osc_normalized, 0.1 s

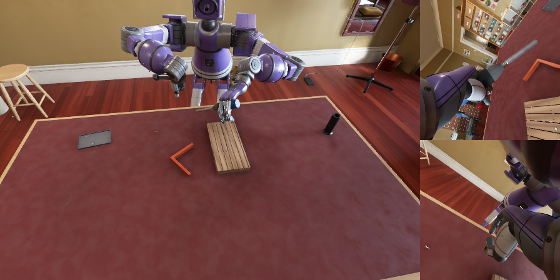R 447 -109 191, 0 0 -100, -98 -20 0, 2, tips 18 34 106, 19 60 108, 6 44 74, -10 40 66. L 632 143 234, 53 14 -84, -64 72 -29, 0, tips 18 -68 114, 21 -74 125, 4 -43 122, -13 -61 121. Base. Camera 1272 124 789, -68 -6 -73, -11 99 2

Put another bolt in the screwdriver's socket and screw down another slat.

[0.000, 0.000, 0.000, 0.000, 0.000, 0.000, 0.97, 0.000, 0.000, 0.000, 0.000, 0.000, 0.000, 0.000, 0.000, 0.000, 0.000, 0.000, 0.000, 0.000, 0.000, 0.000, 0.000, 0.000, 0.000, 1.00, 0.000, 0.000, 0.000, 0.000, 0.000, 0.000, 0.000, 0.000, 0.000, 0.000, 0.000, 0.000, 0.071, -0.093, 0.000]
